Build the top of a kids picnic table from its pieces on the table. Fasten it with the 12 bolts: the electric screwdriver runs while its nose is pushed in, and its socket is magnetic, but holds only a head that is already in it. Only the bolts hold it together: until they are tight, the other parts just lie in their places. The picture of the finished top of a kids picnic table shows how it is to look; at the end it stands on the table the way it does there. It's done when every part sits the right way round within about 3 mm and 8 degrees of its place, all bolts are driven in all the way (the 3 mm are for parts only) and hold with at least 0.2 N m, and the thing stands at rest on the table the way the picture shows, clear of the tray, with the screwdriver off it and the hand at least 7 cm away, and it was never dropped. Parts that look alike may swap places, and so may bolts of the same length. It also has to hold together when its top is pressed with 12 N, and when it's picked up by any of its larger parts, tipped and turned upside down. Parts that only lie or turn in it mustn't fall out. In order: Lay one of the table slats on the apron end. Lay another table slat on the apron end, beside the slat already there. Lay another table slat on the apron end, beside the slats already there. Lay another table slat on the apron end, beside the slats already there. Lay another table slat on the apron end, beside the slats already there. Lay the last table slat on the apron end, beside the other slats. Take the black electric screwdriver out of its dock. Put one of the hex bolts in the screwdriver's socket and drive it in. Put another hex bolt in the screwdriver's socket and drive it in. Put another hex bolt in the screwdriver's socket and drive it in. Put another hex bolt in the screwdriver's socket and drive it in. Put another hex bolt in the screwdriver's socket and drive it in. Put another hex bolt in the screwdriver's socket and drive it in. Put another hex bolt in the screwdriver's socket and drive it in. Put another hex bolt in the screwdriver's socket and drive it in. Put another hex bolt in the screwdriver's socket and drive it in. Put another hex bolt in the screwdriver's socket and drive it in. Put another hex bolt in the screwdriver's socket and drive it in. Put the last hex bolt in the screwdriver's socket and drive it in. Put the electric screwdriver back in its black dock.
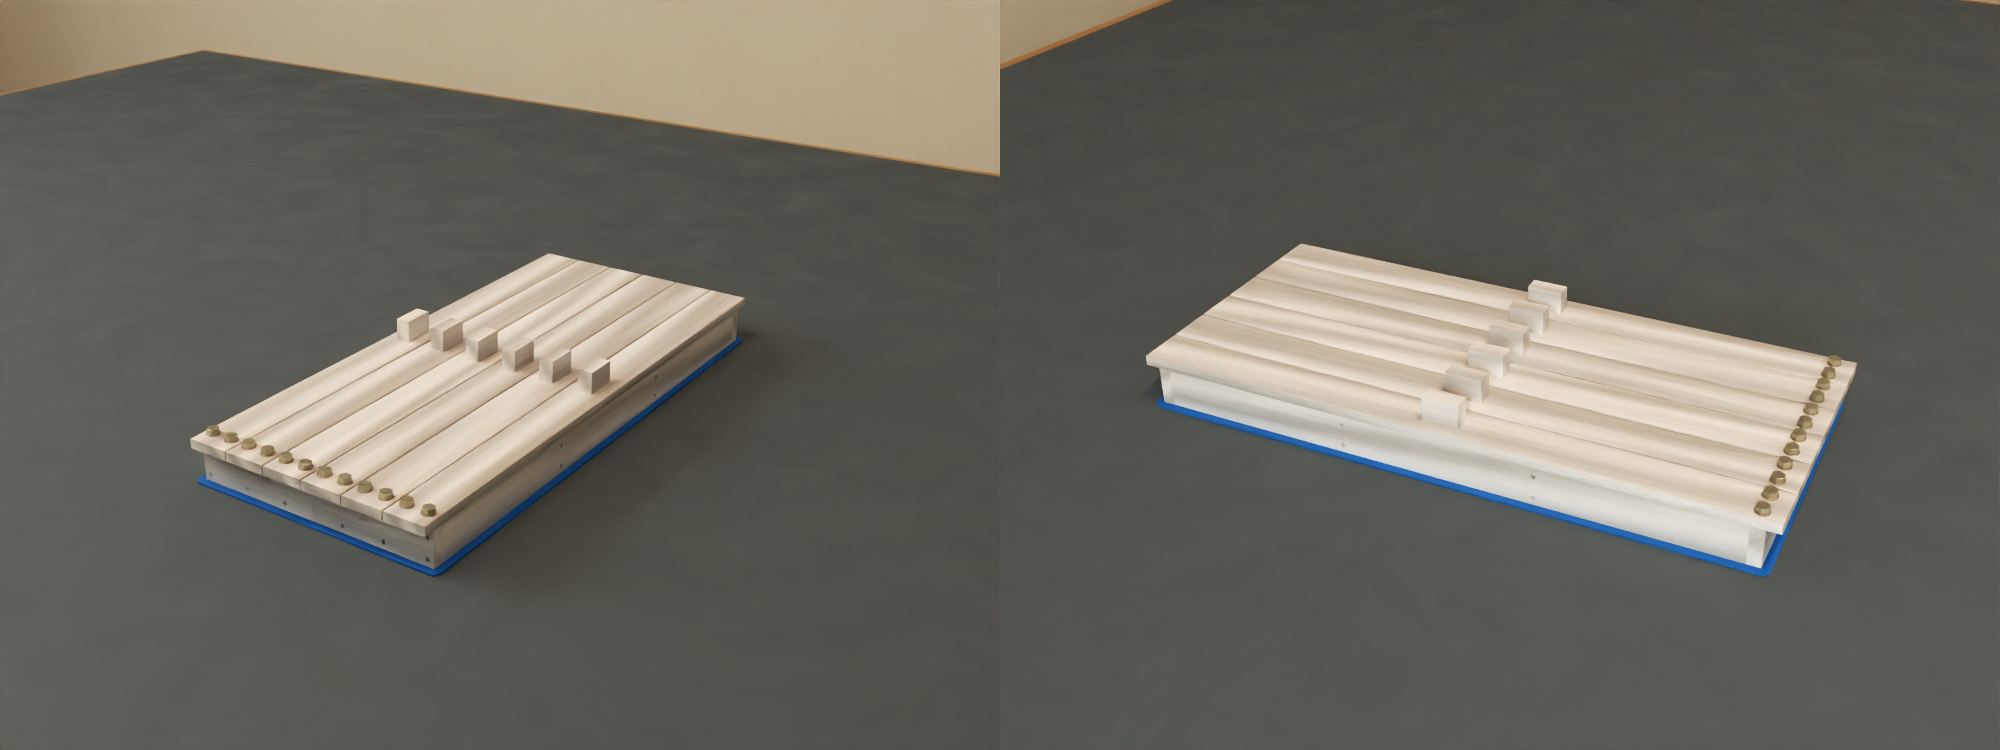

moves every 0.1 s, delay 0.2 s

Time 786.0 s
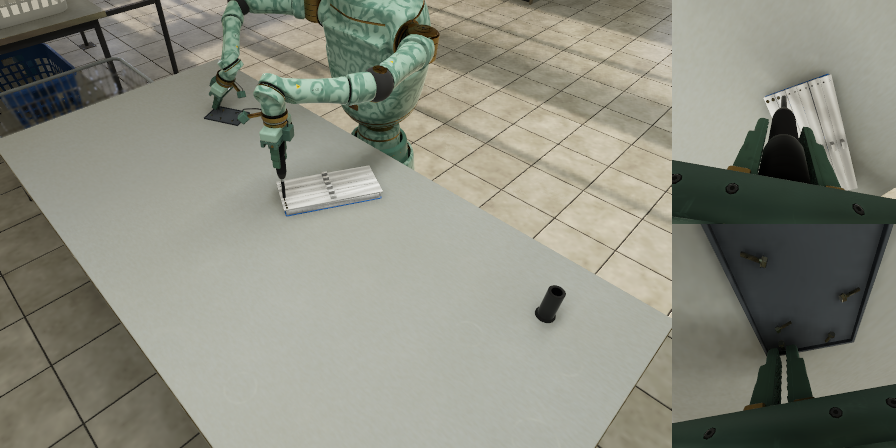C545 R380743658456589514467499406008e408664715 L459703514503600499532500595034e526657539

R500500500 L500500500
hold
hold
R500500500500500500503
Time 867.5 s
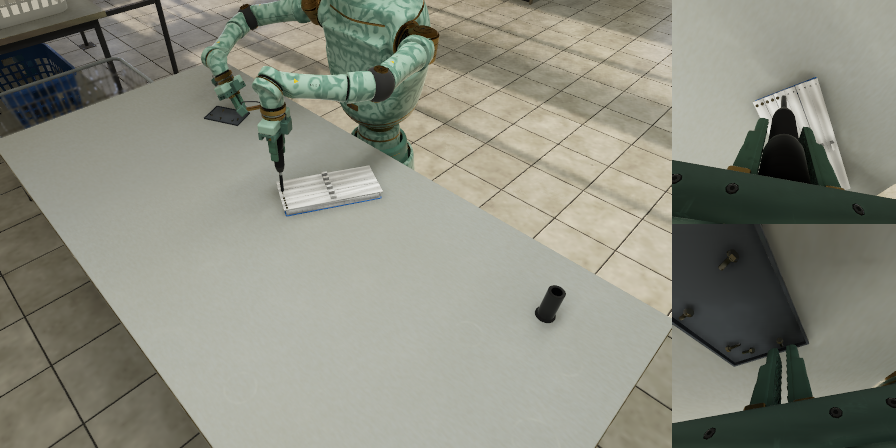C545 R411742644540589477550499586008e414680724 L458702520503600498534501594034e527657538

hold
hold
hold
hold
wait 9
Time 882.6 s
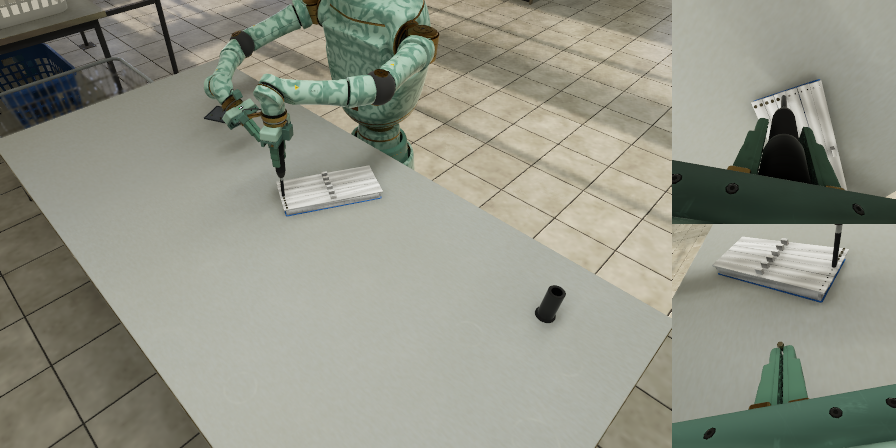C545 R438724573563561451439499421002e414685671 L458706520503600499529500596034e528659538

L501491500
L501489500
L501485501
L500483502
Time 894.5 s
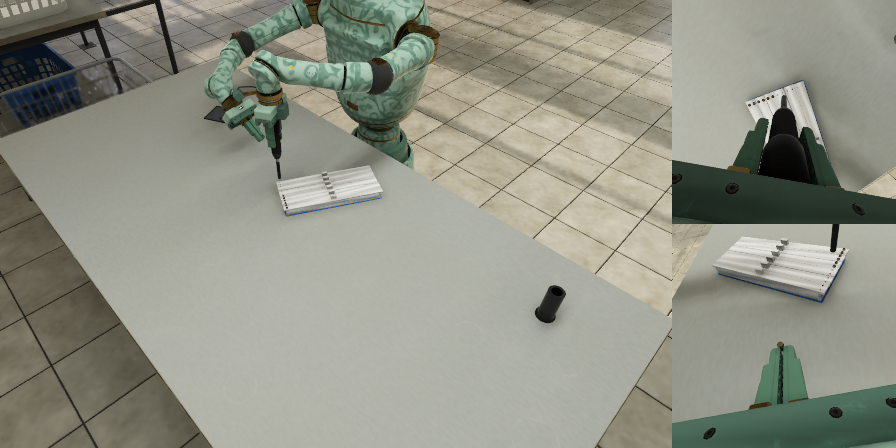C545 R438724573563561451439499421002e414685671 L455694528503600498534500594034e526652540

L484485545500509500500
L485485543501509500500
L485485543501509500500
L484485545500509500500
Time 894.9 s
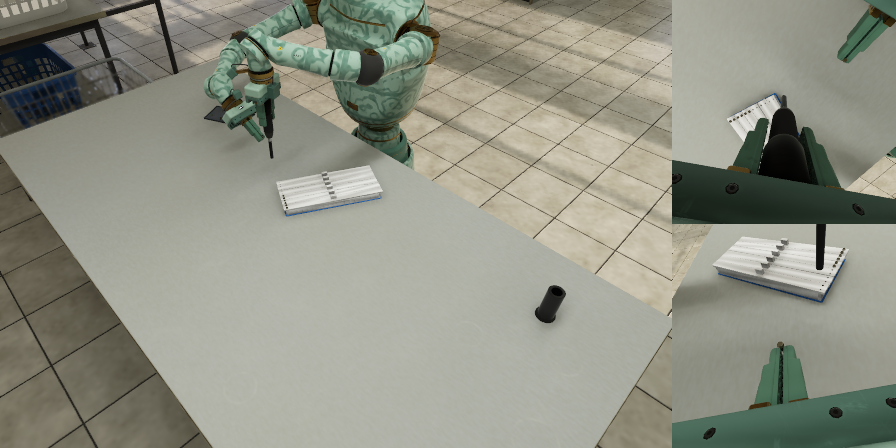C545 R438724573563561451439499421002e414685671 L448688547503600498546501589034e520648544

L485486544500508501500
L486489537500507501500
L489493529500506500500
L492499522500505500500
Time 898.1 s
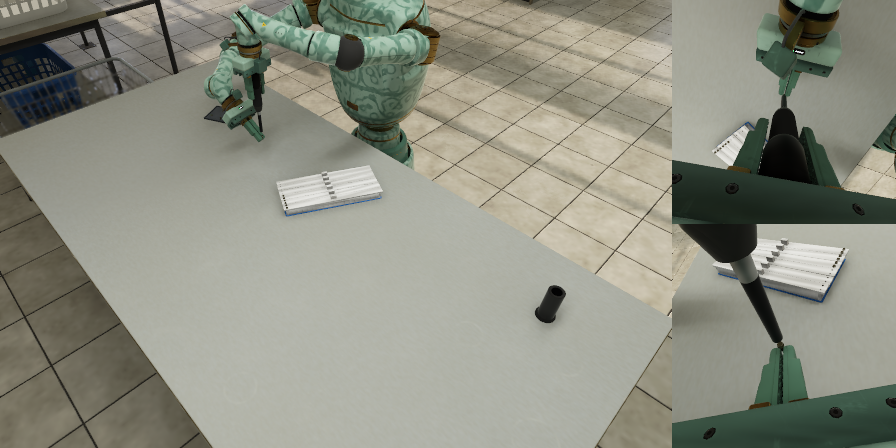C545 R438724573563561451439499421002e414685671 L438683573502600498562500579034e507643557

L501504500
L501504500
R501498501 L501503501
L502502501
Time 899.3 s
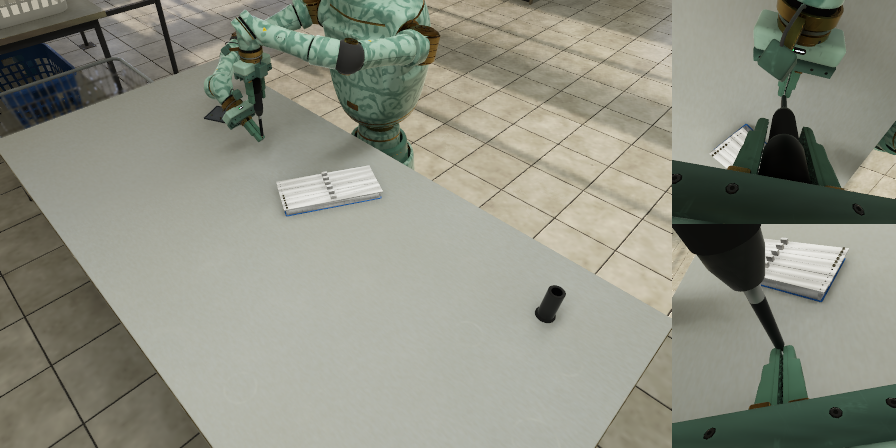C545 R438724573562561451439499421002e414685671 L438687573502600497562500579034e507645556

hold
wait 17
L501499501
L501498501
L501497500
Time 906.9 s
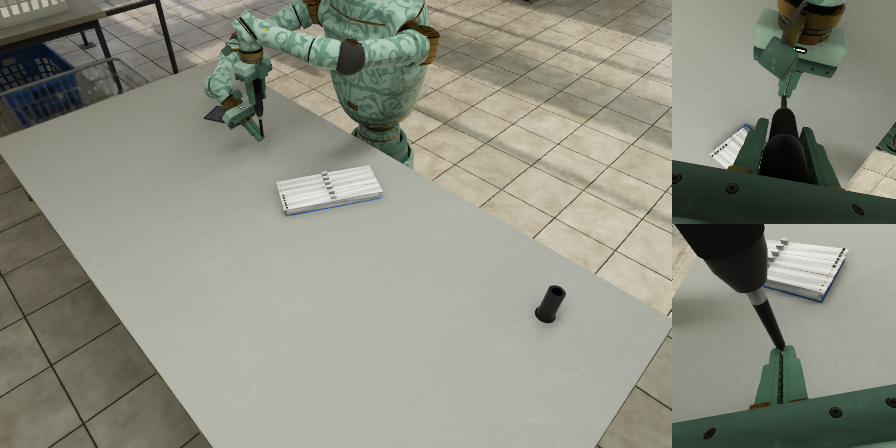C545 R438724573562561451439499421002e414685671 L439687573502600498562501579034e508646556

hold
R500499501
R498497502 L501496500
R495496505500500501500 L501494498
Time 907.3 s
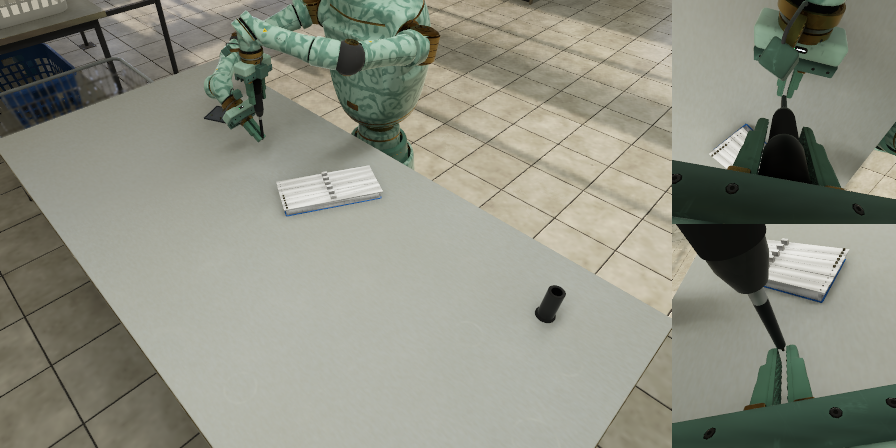C545 R438724573563561451439499421008e413685671 L439687573502600498562500579034e508646556

R490494509502503502500 L503493494
R486495515505507504500 L505495488
R482498522508513508500 L509499480
R480502527512518511500 L513502471
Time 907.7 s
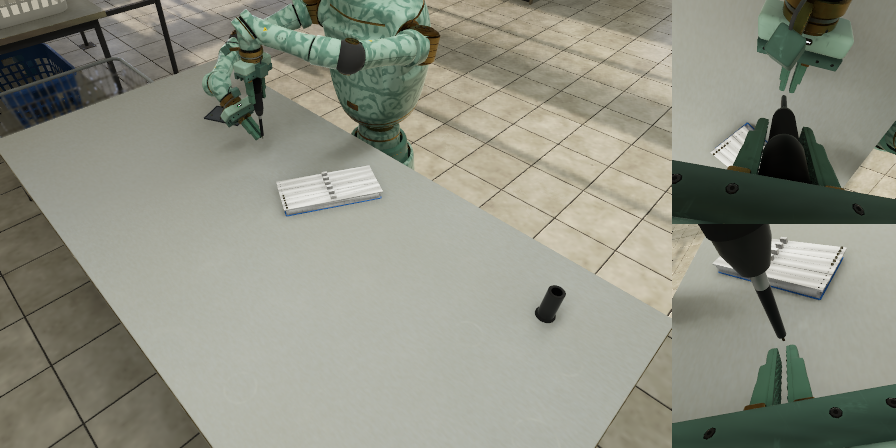C545 R435723575561562451437499422008e412684673 L439686572502600498562501579034e508645555

R477505532516523513500 L516505463
R476507535519526514500 L518507457
R477508538521527512500 L518509456
R478508538522526510500 L517509458
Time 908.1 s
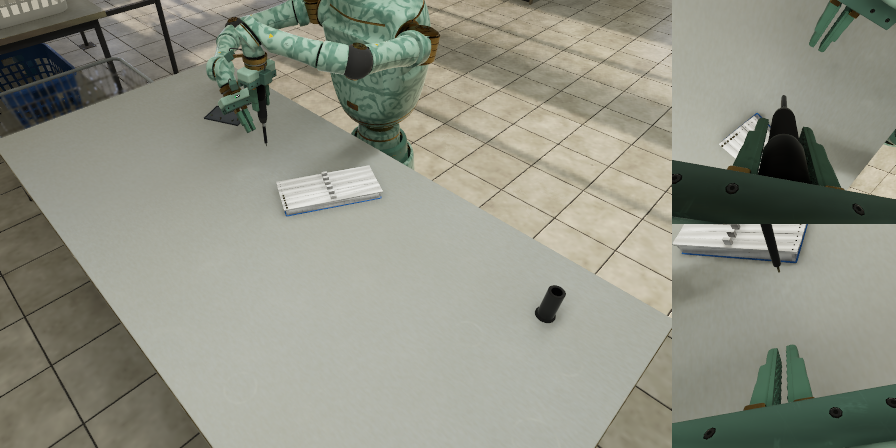C545 R425724588533581451417501445008e407674688 L445688557502600498562500579034e516648547

R479507536522525508500 L516508460
R479506535523525506500 L515507461
R481506535523526503500 L515507462
R482506536521528501500 L515509464
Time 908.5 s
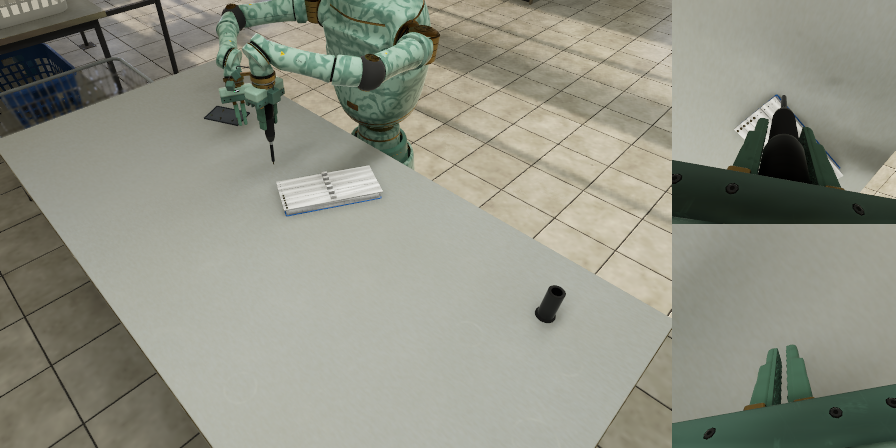C545 R417727602509594468403501475008e406668691 L451692541502600498562500579034e522651542

R485505533517531499500 L513510469
R488504528513533498500 L510511477
R491503522509535498500 L506512487
R493503518506537497500 L502511494
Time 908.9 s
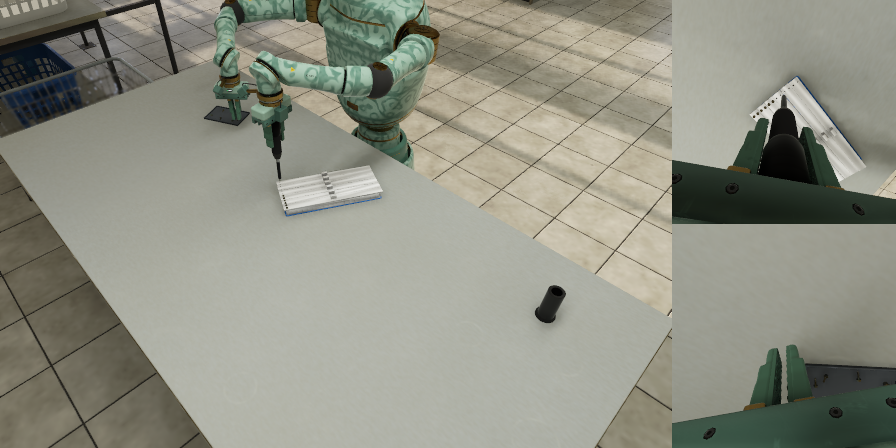C545 R409730616500600495401501517008e406663690 L456696526502600498562500579034e526655539

R493502516504537497500 L500507499
R493501516504537497500 L500503501
R493501516504537497500
R493501515503537497500
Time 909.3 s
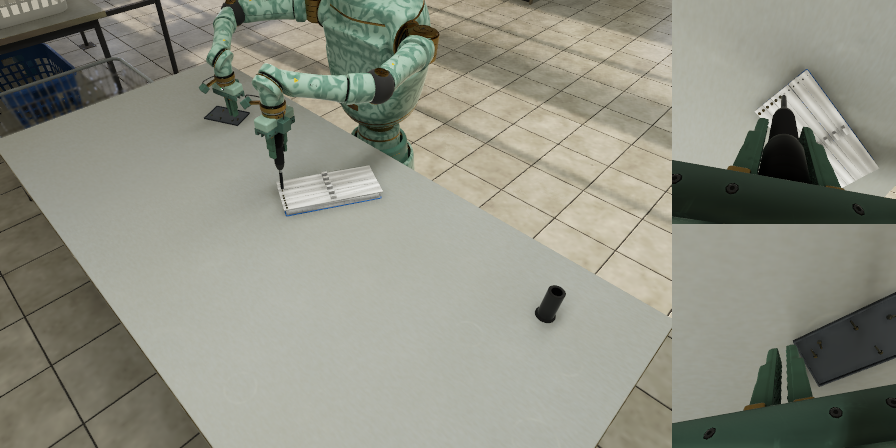C545 R406731625504600503424501565008e406665694 L458701522502600498561500579034e527658538

R494502515502537497500
R493502515501537496500
R493502515500537496500
R492501515500537496500
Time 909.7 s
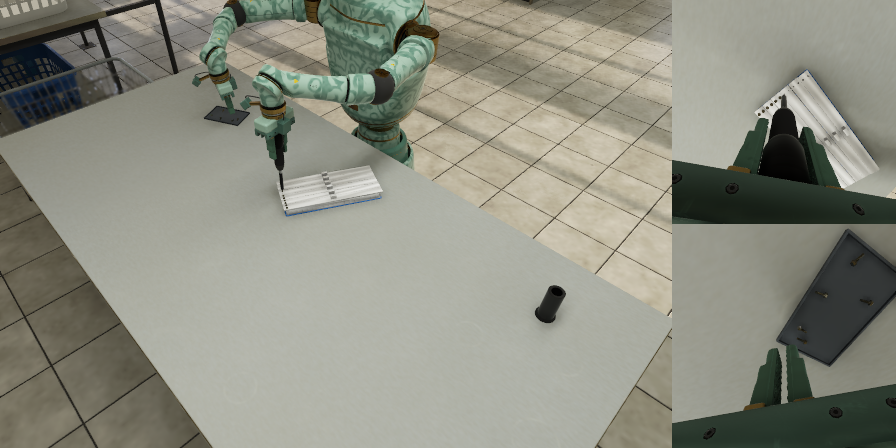C545 R403732632512599503476500597008e406669702 L458701522502600498562500579034e527659538

R492501514499537496500
R492501514499537496500
R492502514499537496500
R492502512498536496500
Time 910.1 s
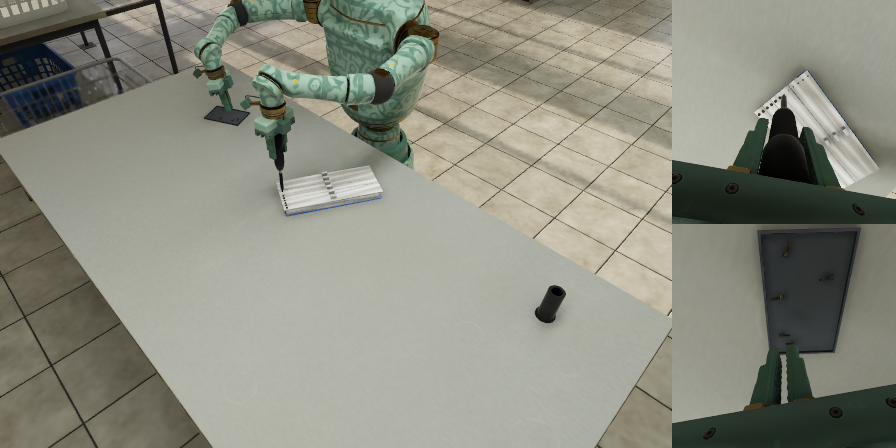C545 R399733637517598495524501597008e408671710 L458701522502600498562500579034e527659538

R493502512497535497500
R492501513497535498500e509498526
R492501514496536498500
R491502514496536498500
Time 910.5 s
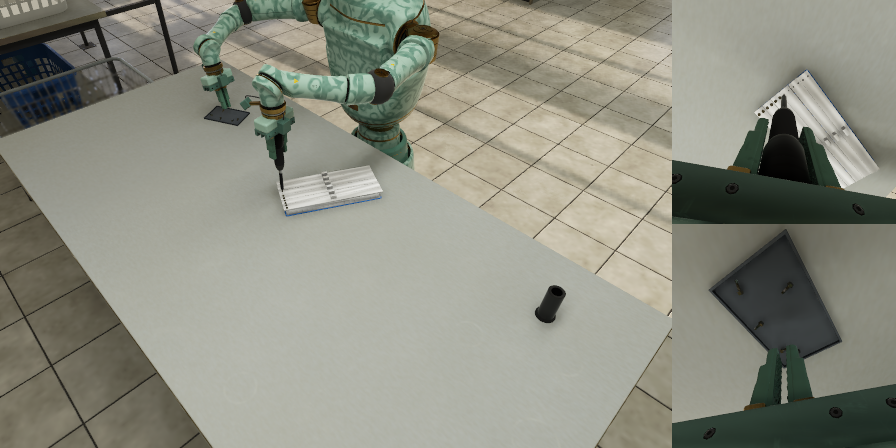C545 R395734642516597481575501567008e412672723 L458701522502600498562500579034e527658538

R491503514496535498500
R491504513496532498500
R493507511497526498500
R495510507498518499500
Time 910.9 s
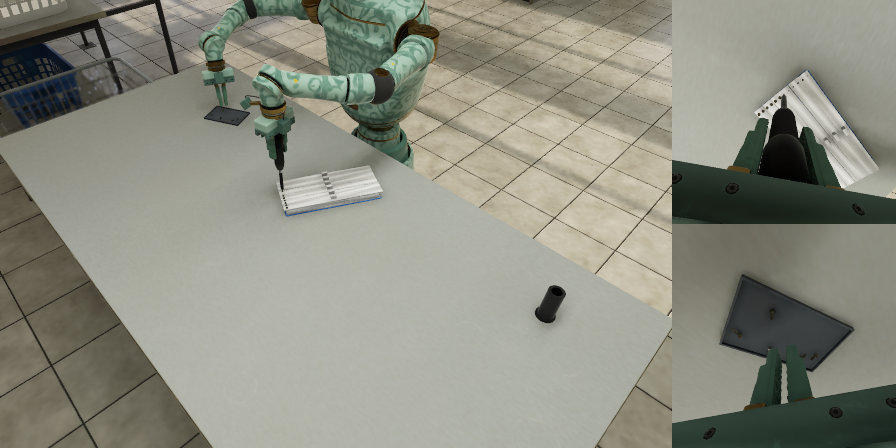C545 R392735647507595471596501526008e415672731 L458701522502600498562500579034e527658538

R497513504499509500500
R499512502500503500500
R501509501500501500500
R501505500
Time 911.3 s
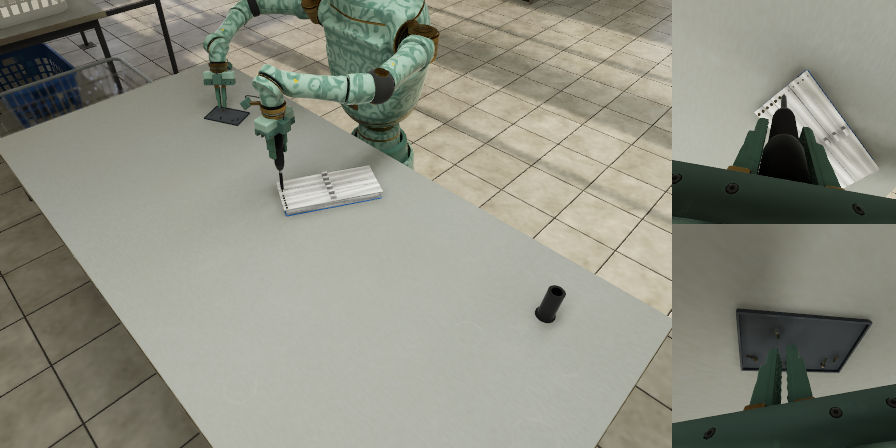C545 R389739650500594467600499498008e418672735 L458701522502600498562500579034e527658538

R501502500
hold
hold
hold
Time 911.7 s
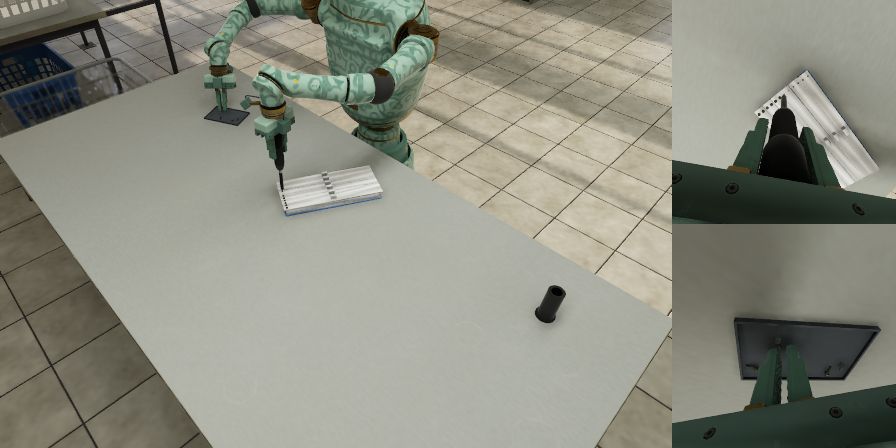C545 R389742650500594467600499497008e417673735 L458701522502600498562500579034e527658538

hold
hold
hold
hold
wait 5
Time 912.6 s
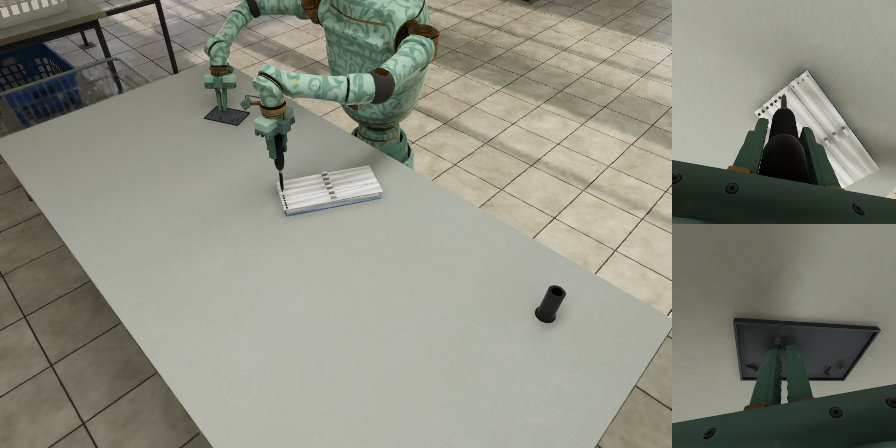C545 R389742650500594467600499498008e418672735 L458701522502600498562500579034e527658538

hold
hold
hold
hold
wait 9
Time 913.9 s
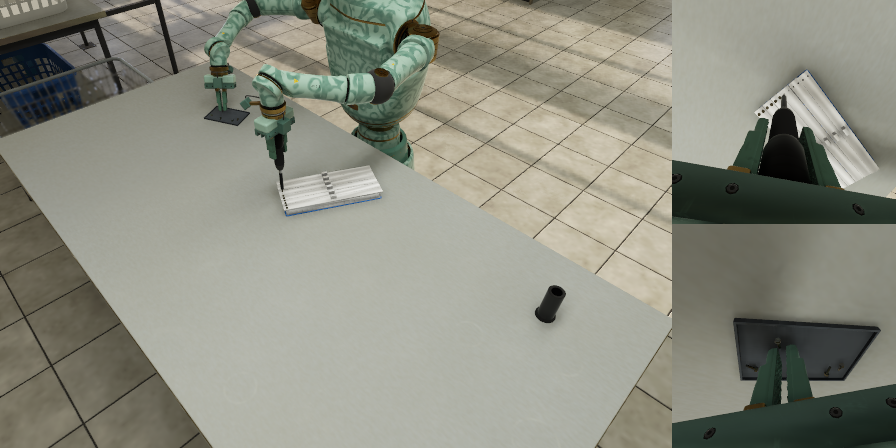C545 R389742650500594467600499498008e418673735 L458701522502600498562500579034e527658538

hold
hold
hold
hold
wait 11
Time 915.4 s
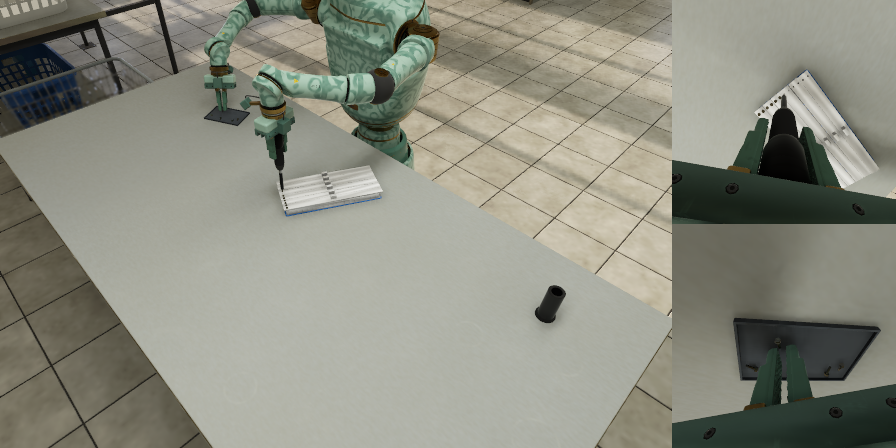C545 R389742650500594467600499498008e418673735 L458701522502600498562500579034e527658538

hold
hold
hold
hold
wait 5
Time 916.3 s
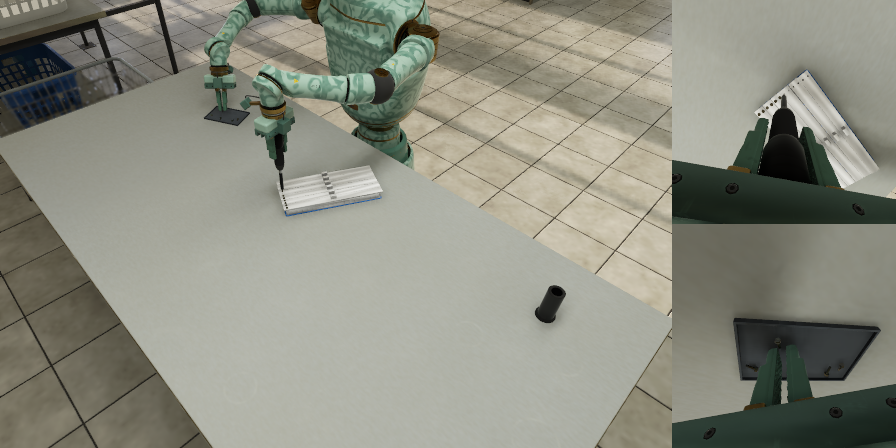C545 R389742650500594467600499498008e418673735 L458701522502600498562500579034e527658538

hold
hold
hold
hold
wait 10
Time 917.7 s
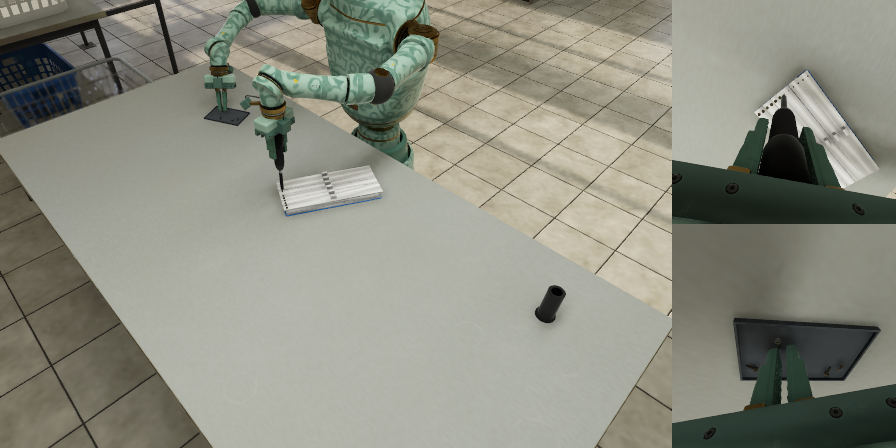C545 R389742650500594467600499498008e418673735 L458701522502600498562500579034e527658538

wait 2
R499500501500503500500 L501500501
R498502501500506500500 L501502501
R498503501500505500500 L501502501
R499503500 L500501500
R500502500 L500501500
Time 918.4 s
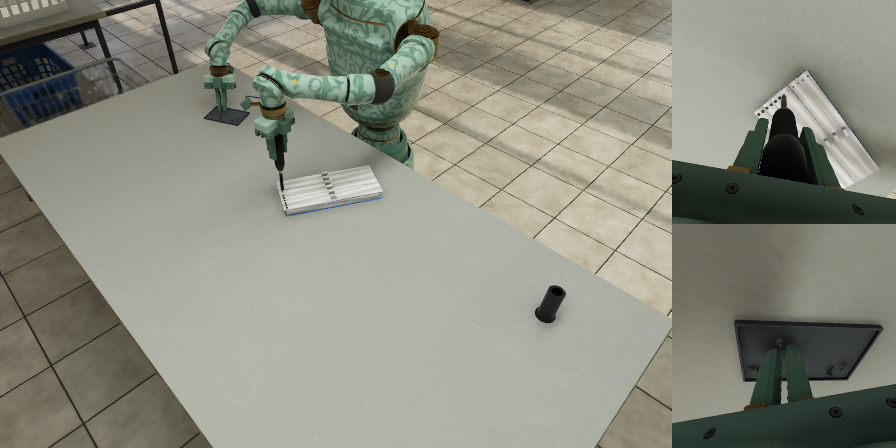C545 R388743651498594467600499492008e418673735 L458702522502600498562500579034e527659538

R501502500 L500501501
L501500501
R500500501 L501500501
hold
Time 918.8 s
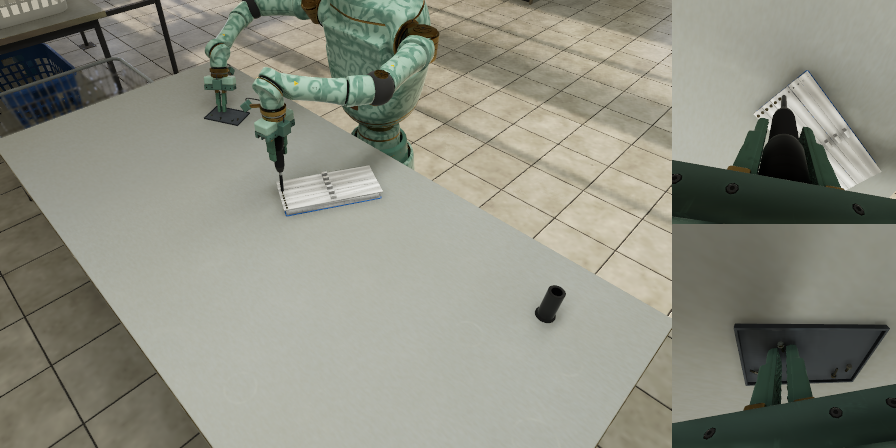C545 R388744650498594467600499491008e417673734 L457703522502600498562500579034e527660538

hold
R501500501500500500503
R501500501500500500503
R500500500500500500496
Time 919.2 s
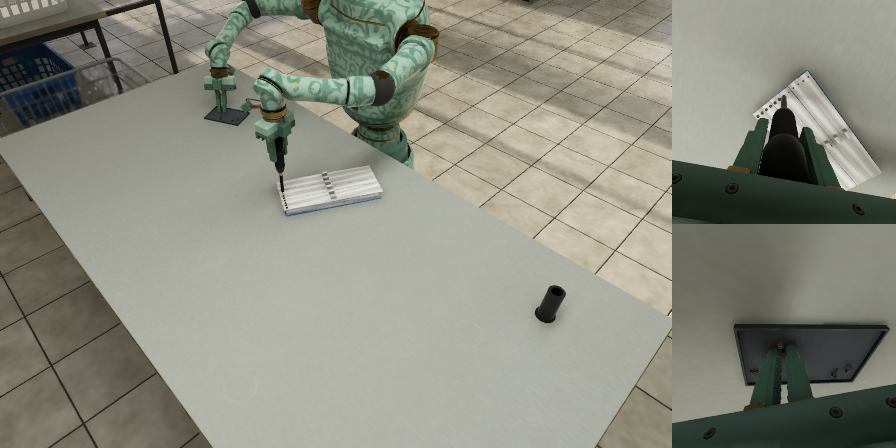C545 R388744650498594467600499492008e418673734 L458704522502600498562500579034e527660538

R500500500
hold
R500500500500500500495
hold
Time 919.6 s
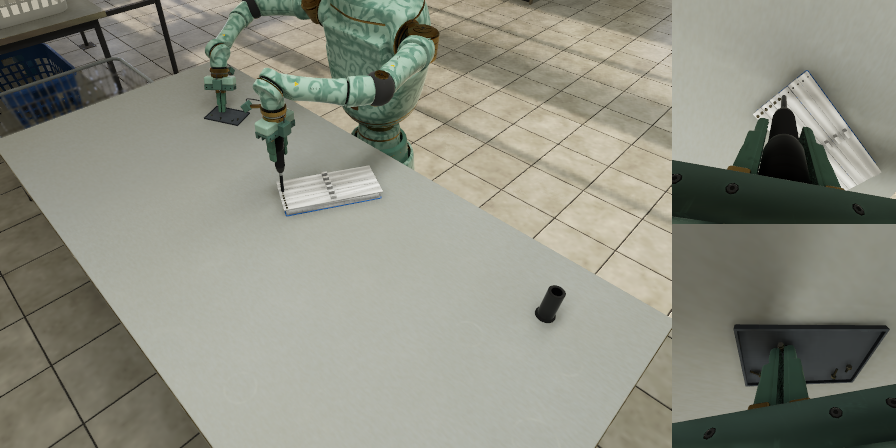C545 R388744651498594467600499491003e418673734 L458704522502600498562500579034e527660538

hold
hold
hold
hold
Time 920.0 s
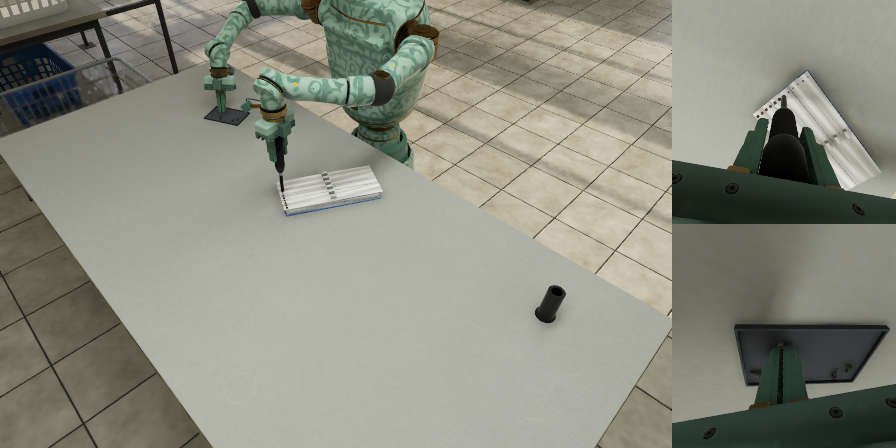C545 R388744650498594467600499491002e417673734 L458704522502600498562500579034e527660538

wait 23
L500499500
hold
hold
L500500500
hold
L500501501
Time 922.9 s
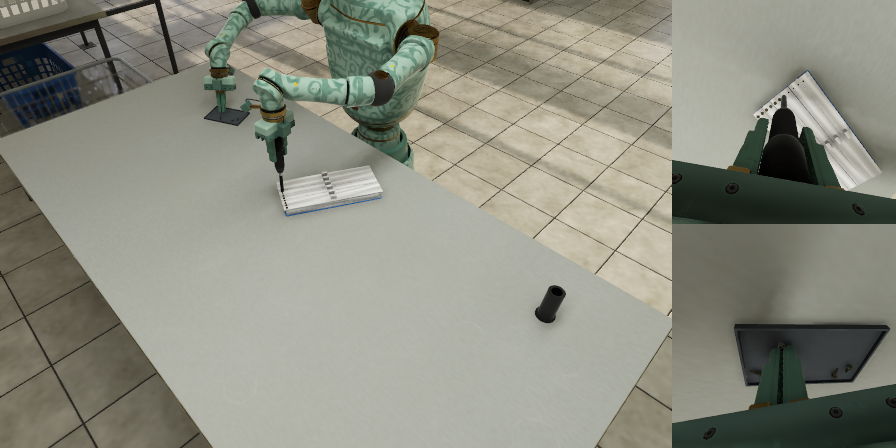C545 R388744650498594467600499491002e417673734 L457704522502600498562500579034e527660538

L500501501
L501501501
hold
hold
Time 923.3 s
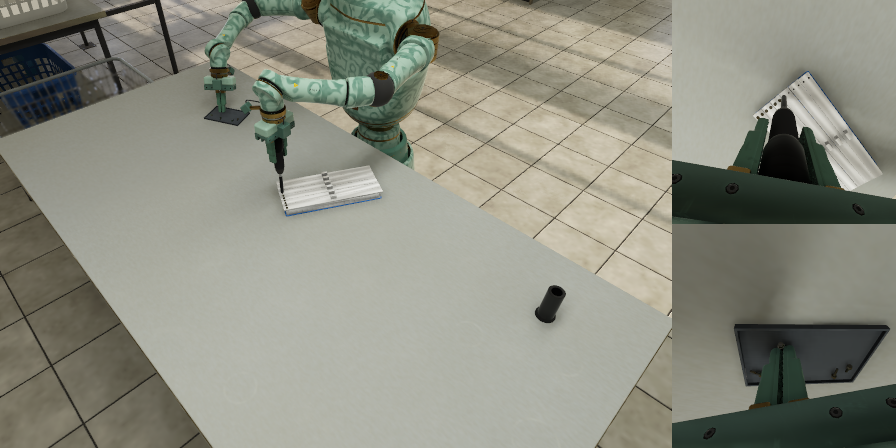C545 R388744650498594467600499491002e417673734 L457705522502600497562500579034e527660538

hold
hold
hold
hold
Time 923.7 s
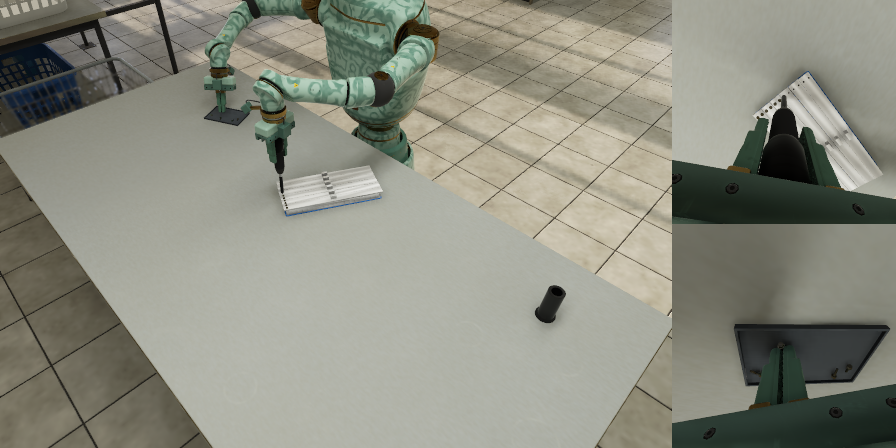C545 R388744650498594467600499491002e417673734 L457705522502600497562501579034e527661538

hold
hold
hold
hold
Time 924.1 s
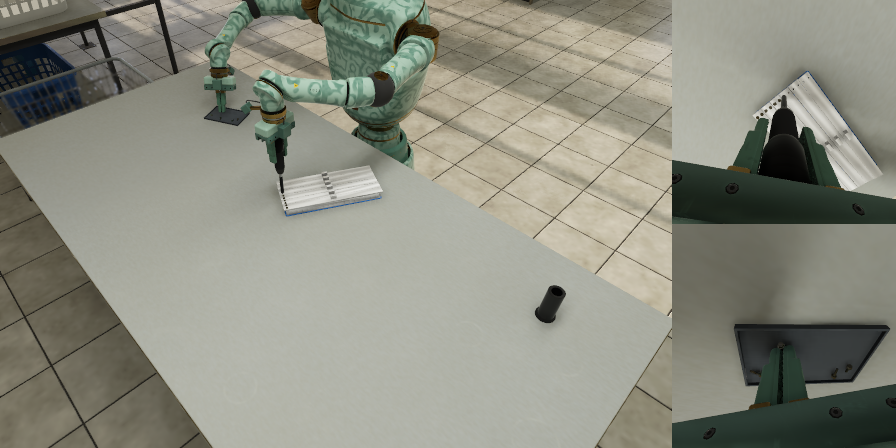C545 R388744650498594467600499491002e417673734 L457705522502600497562501579034e527661538

L500500500
hold
hold
hold
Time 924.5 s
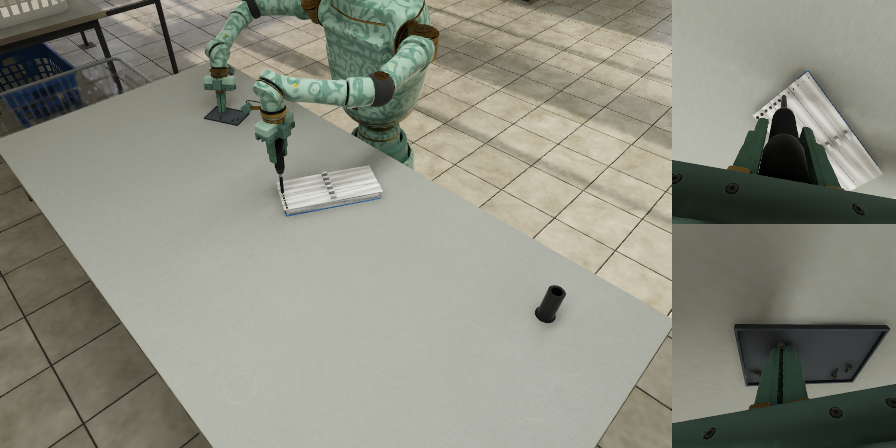C545 R388744650498594467600499492002e417673734 L457705522502600498562500579034e527661538

hold
hold
hold
hold
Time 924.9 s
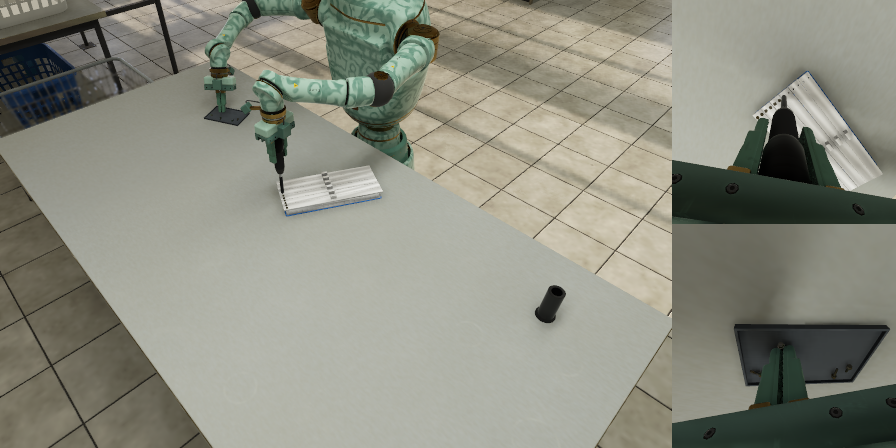C545 R388744650498594467600499491002e417673734 L457705522503600498562500579034e527661538

hold
hold
hold
hold
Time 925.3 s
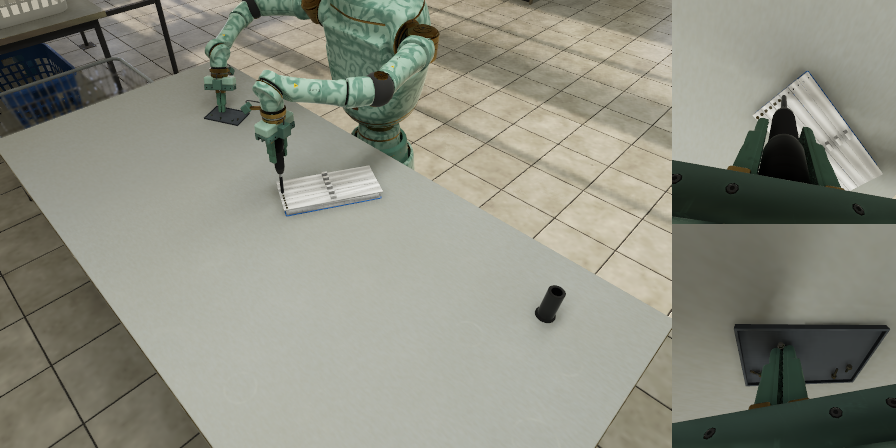C545 R388744650498594467600499491002e417673734 L457705522503600498562500579034e527661538

hold
hold
R501497501 L500501500
R501494501 L500502500
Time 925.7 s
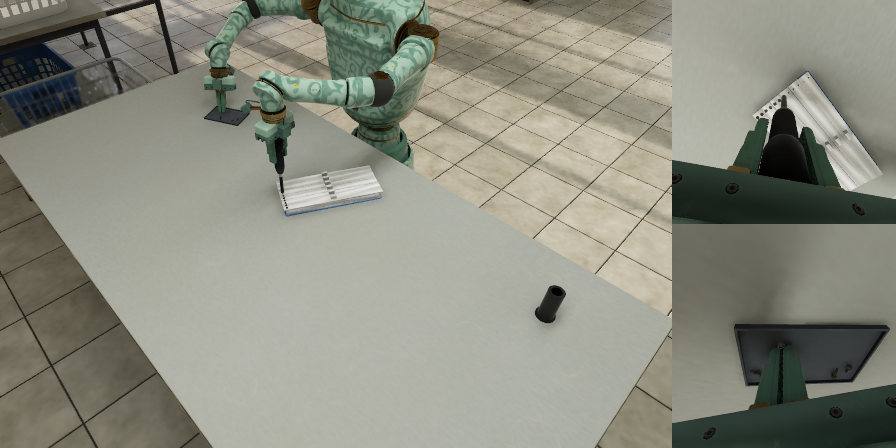C545 R388744650498594467600499491002e417673734 L457705522503600498562500579034e527661538

R500487499500499500500 L500504500
R501482498500496500500 L501505501
R503482496501490501500
R506485492502483501500 L501504500
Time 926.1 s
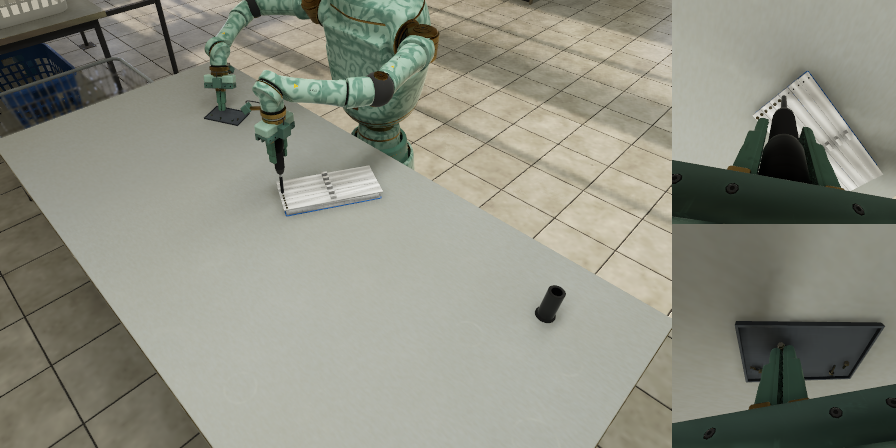C545 R388741651498594467600499492002e418672735 L457706522503600498562500579034e527661538

R509490488503474501500
R511495486504468502500e490501480 L500504500
R511498486504464502500
R511498486504464502500
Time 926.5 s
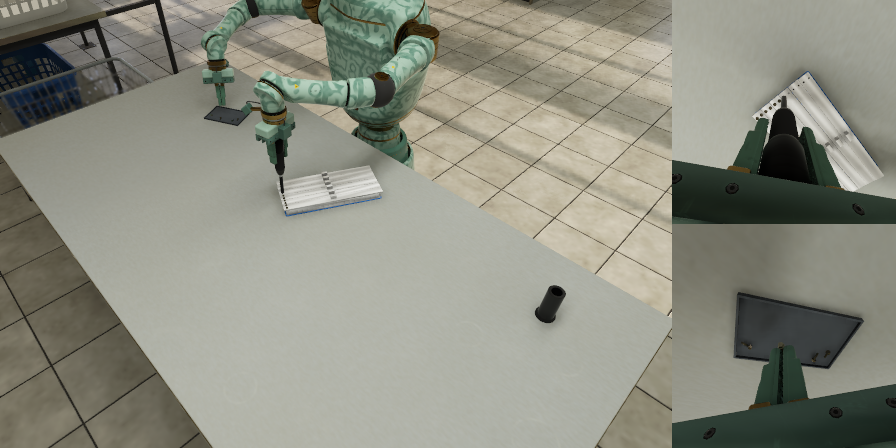C545 R391735648505595470599500517002e416672732 L457706522502600497561501579034e527661538

R511499487505464502500
R510498487504463503500
R510498487503463504500 L500504500
R510498487502463504500
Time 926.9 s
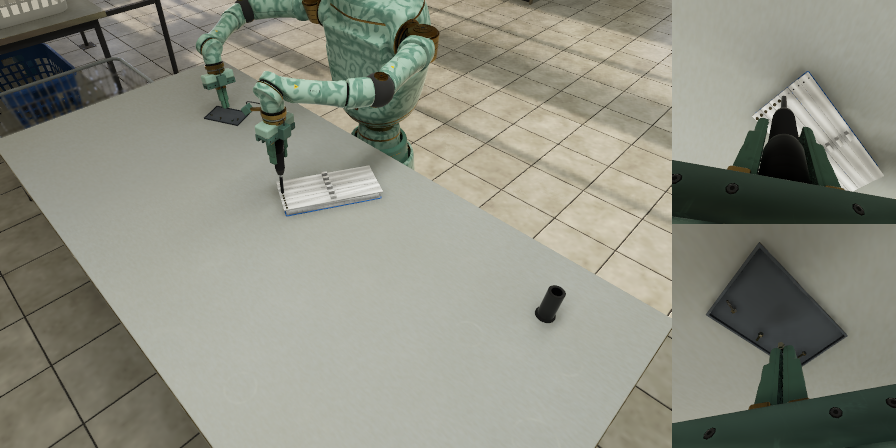C545 R396734642515597481577500564002e411673721 L457706522502600497561501579034e527661538

R510498486502463504500
R509498485501463505500
R508498486500464505500
R507498486500464505500
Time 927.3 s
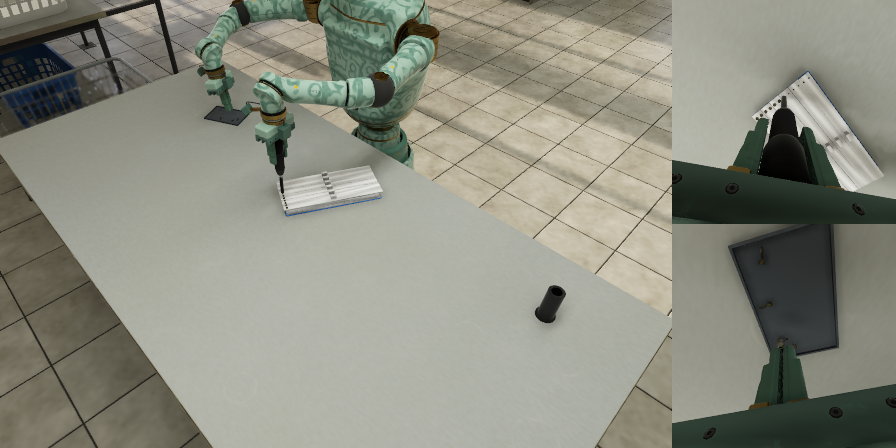C545 R400734637517598494531501595002e408672710 L457706522503600497561501579034e527661538

R507498486500464505500 L501504500
R508498485500463505500
R510498484498462504500e498490482
R510497483497461504500
